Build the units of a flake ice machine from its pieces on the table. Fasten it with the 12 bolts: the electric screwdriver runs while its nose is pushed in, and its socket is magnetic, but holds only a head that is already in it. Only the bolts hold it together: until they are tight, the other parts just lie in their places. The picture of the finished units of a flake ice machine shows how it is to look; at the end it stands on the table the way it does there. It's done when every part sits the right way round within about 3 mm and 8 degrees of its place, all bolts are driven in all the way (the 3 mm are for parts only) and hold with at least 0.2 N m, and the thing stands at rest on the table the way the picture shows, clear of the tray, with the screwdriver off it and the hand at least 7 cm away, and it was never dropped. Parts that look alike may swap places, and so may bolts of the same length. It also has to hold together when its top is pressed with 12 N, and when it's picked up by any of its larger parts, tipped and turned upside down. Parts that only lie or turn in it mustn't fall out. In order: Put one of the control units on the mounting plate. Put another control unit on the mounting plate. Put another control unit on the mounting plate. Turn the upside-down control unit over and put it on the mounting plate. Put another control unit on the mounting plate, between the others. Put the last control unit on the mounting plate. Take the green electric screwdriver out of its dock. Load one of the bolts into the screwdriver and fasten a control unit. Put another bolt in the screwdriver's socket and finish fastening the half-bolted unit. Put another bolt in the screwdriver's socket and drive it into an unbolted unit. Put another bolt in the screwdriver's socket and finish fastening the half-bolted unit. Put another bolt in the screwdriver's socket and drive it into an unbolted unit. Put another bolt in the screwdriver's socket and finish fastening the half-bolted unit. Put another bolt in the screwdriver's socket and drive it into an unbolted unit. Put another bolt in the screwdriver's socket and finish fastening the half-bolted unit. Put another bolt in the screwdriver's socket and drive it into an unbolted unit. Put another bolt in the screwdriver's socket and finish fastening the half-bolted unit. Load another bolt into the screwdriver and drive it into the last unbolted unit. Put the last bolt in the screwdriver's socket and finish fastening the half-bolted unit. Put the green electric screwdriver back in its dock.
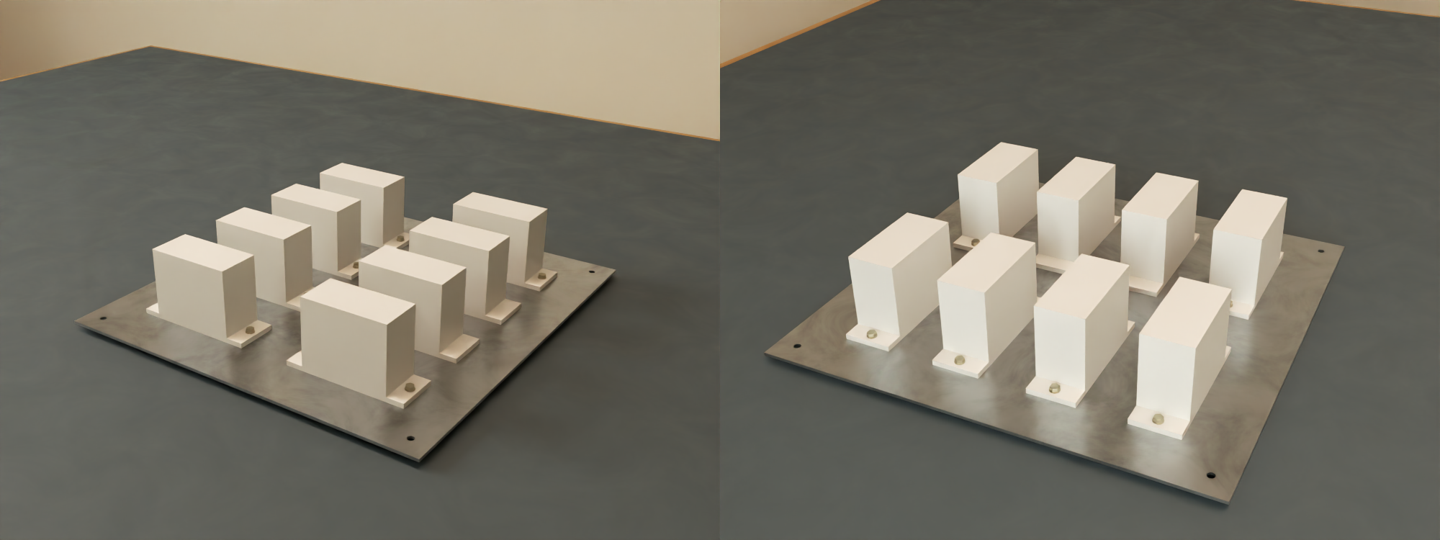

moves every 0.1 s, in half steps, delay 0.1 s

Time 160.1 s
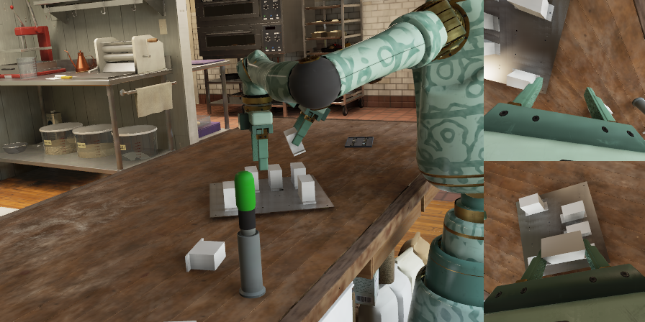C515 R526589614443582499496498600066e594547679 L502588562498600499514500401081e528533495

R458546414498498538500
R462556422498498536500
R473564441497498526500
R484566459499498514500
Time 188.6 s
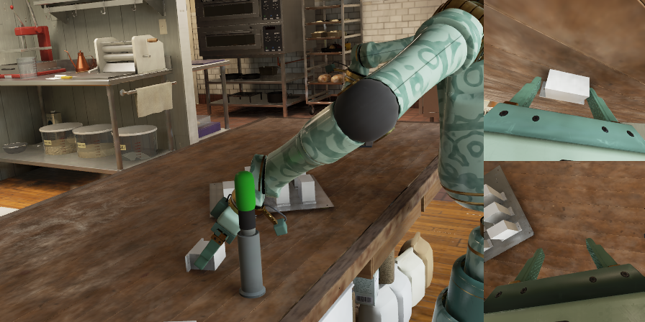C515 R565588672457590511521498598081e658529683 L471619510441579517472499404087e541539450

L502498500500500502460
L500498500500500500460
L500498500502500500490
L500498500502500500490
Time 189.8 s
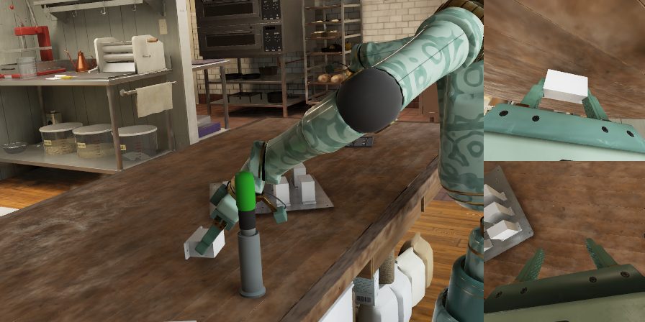C515 R565588672457590511521498598081e658529683 L471612509440578517472499404066e542535448

hold
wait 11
L502496500500502500500
L502482502498510496500
L502466504498518490500
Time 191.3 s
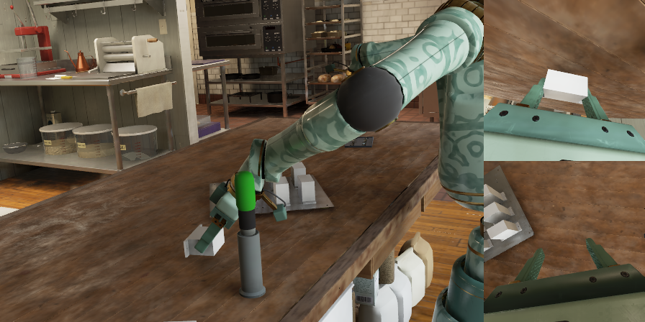C515 R565588672457590511521498598081e658529683 L471611509441578517471499404066e542535447

L506458510495526486500
L511458514493532484500
L511460518491534482500
L511462520489534482500
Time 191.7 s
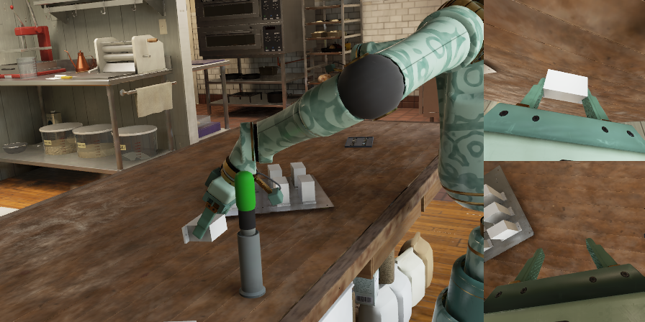C515 R565588672457590511521498598081e658529683 L473604511452584524454499411066e542530446

L513462523489536484500
L517466525489536484500
L517468529487534485500
L516470531485534487500
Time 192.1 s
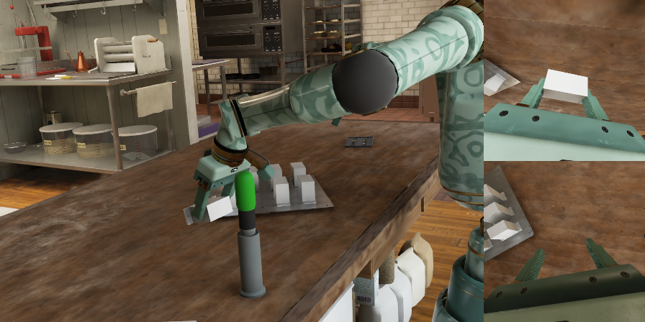C515 R565588672457590511521498598081e658529683 L475596516469591528433500426066e540529448

L516472533485534489500
L516474531483534489500
L516476535483534489500e468502542
L516478537484534491500
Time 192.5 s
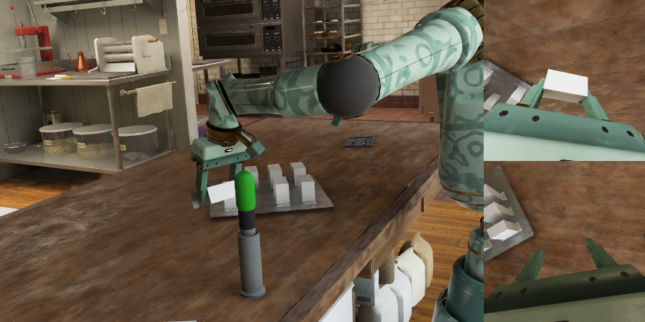C515 R565588672457590511521498598081e658529683 L479590524486596522415500448066e533531457

L518480539482534493500
L518482537482534493500
L518486535482534493500
L516488535482534495500
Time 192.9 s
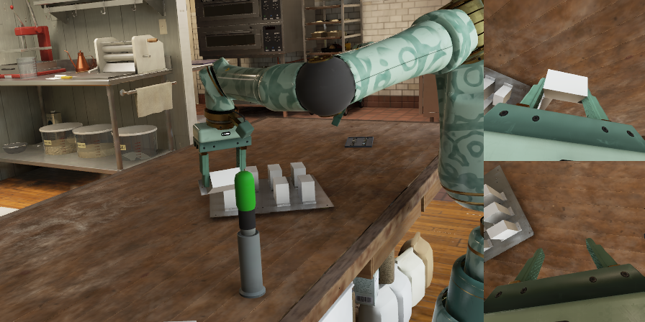C515 R565588672458590511521498598081e658529683 L483586532496599512404500471066e526531467

L516490535482532497500
L516490535480532499500
L516492537480534499500
L516494537480534499500
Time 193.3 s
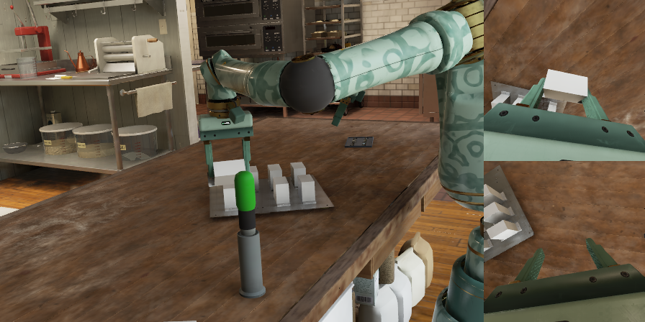C515 R565588672458590511521498598081e658529683 L486585538500600500400500492066e523531475

L516494537482534501500
L514494539482534503500
L514496539482534505500
L514498539482534505500
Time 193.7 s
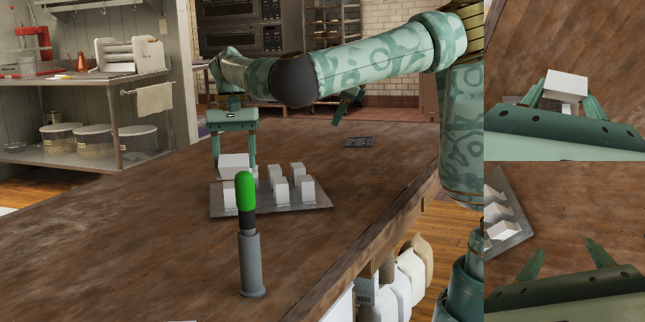C515 R565588672458590511521498598081e658529683 L489584548497599484402500521066e519530490

L514500537482534507500
L512500539482534507500
L512500539482534509500
L512502539482534509500
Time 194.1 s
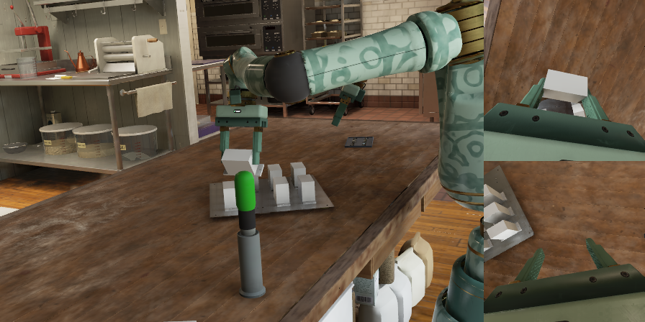C515 R565588672458590511521498598081e658529683 L491584555488596475409500542066e518530499

L510506540484534511500
L510508540485534513500
L510510538485534513500
L510508540487534513500
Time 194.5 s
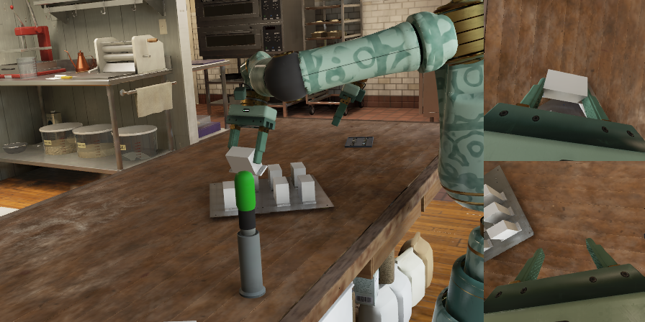C515 R565588672458590511521498598081e658529683 L493585563473591468423500564066e518532509

L510510540489534515500
L510512540489534515500
L508514538489534517500
L506516538491534516500
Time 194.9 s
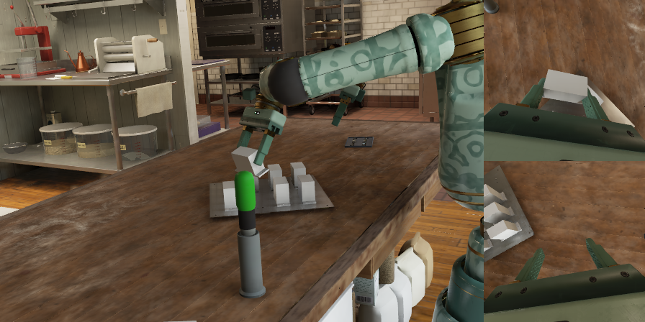C515 R565588672458590511521498598081e658529683 L495588572456584468441500581066e520535517

L508520536493534516500
L508520536493534518500
L506522536493534518500
L506524536495534518500
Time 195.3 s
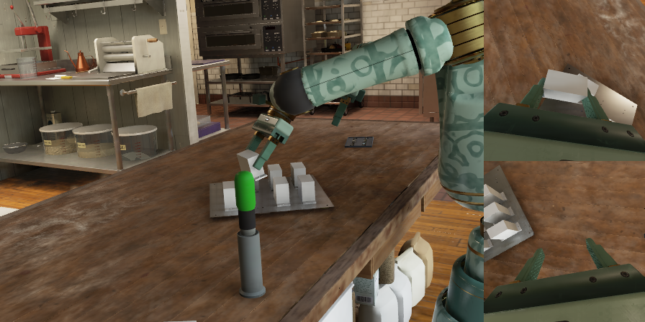C515 R565588672458590511521498598081e658529683 L496592580439575476463500593066e523541522

L508528536497534518500
L510532534497534518500
L508544532499526514500
L507558528500518510500
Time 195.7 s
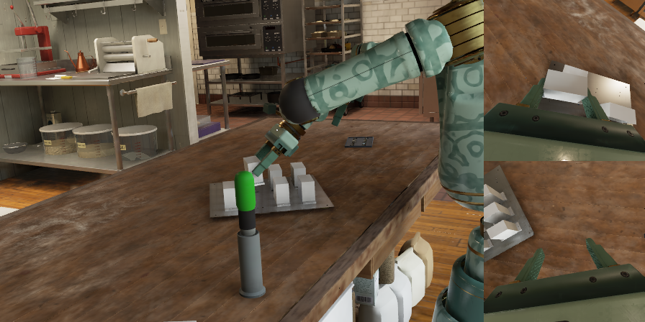C515 R565588672457590511521498598081e658529683 L498600588424564492490501599066e526547524

L505560518
L504548508
L504528502
hold
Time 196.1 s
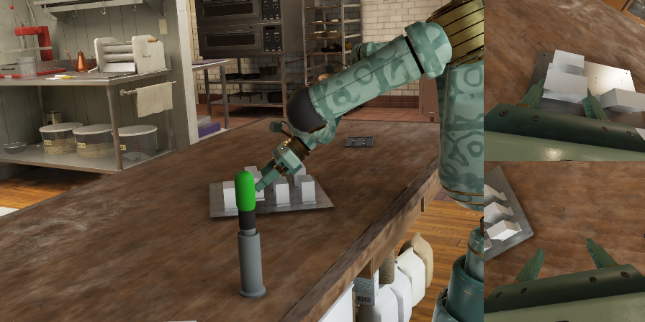C515 R565588672458590511521498598081e658529683 L499610592422562496495501600066e529551527

hold
hold
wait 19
L500498500
L498502500
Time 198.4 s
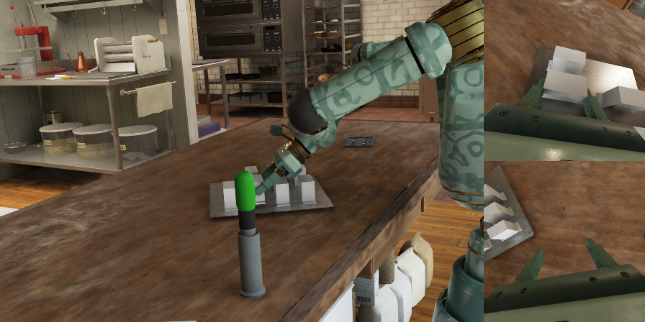C515 R565588672457590511521498598081e658529683 L499611592422562496495500600066e529551527

L494504502500500502500
L494506500
L498506500
hold
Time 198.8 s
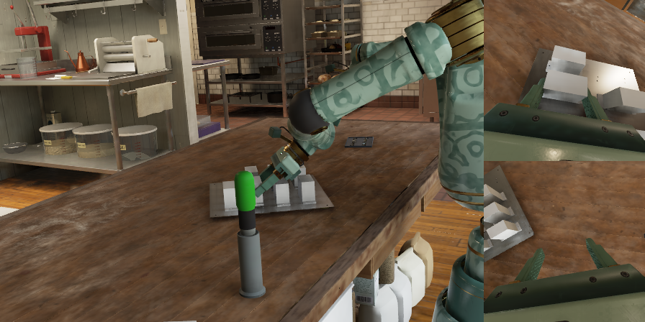C515 R565588672457590511521498598081e658529683 L498613592421562496495500600066e530552528

L502502500
hold
hold
L502500498
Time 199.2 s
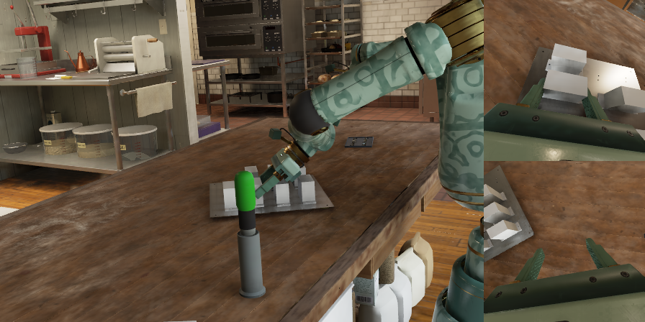C515 R565588672457590511521498598081e658529683 L498614592422562496495500600066e530552528

L502502498
L500502498
L500500498
L500502498
L500502500
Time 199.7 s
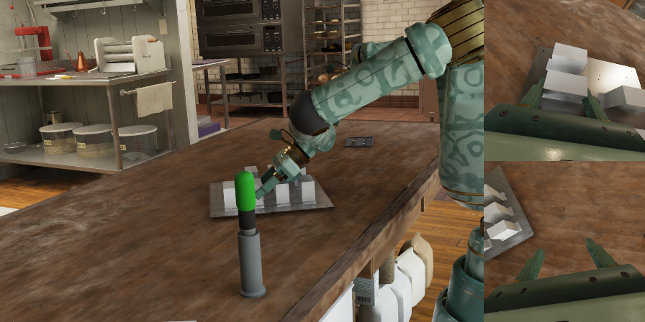C515 R565588672457590511521498598081e658529683 L498614592422562496495500600066e530552528

L500504500
hold
L500498500
hold
hold
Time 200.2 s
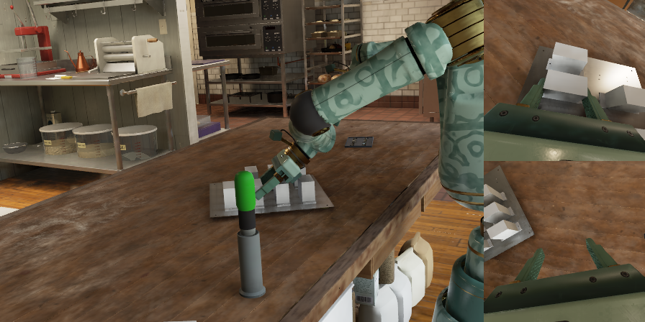C515 R565588672457590511521498598081e658529683 L498614592421562496495500600066e530553528

hold
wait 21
L500500500500500500515
hold
hold
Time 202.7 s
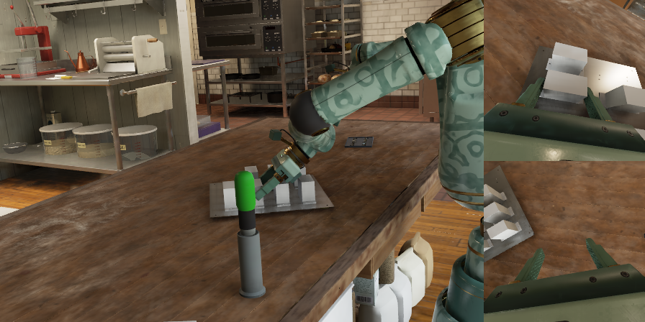C515 R565588672457590511521498598081e658529683 L498614592422562496495501600081e530553528

hold
L502496498
L502482498
L500464498
L502456500
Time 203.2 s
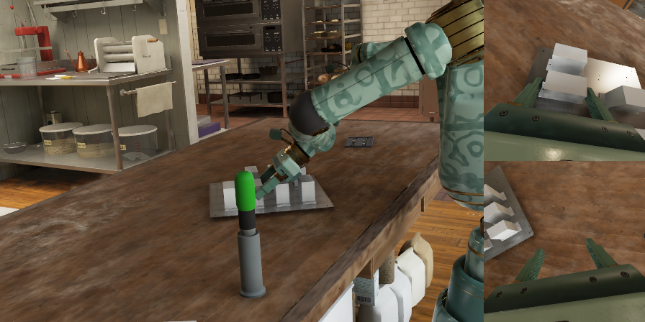C515 R565588672457590511521498598081e658529683 L498613592422562496495501600081e530552528

L502458500
L500464500
L498472500
L500484500
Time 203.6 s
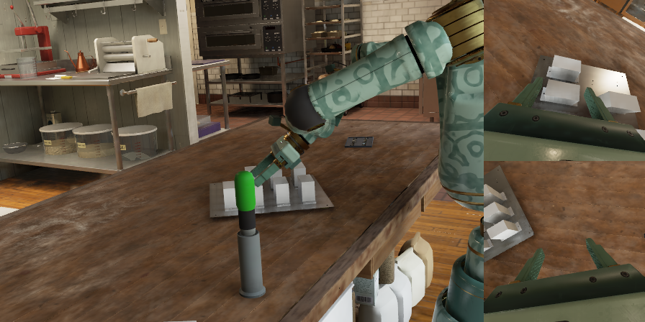C515 R565588672457590511521498598081e658529683 L498604592422562496495501600081e528549526

hold
hold
L500498500
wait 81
L498488494
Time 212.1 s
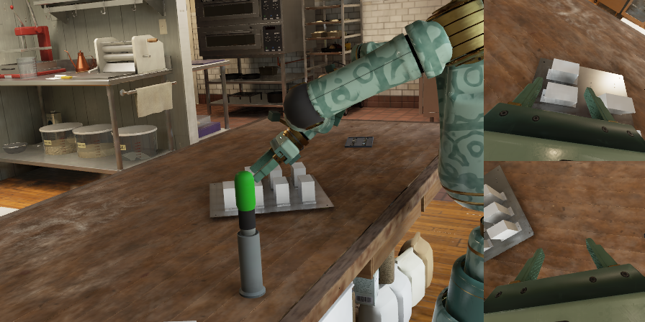C515 R565588672457590511521498598081e658529683 L498602592422562496495501600081e527548526

L493466488502498498500
L475452473502490494500
L450452452502482490500
L431460439501478488500
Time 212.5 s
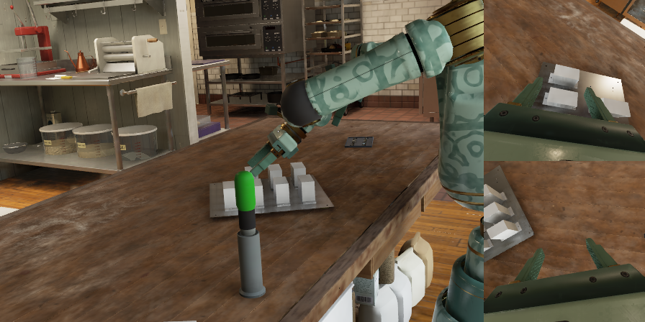C515 R565588672457590511521498598081e658529683 L494595588424564493491500600081e524544521

L423468434501476486500e478464457
L421478432503476486506
L421484432503474486500
L422492428505476486500
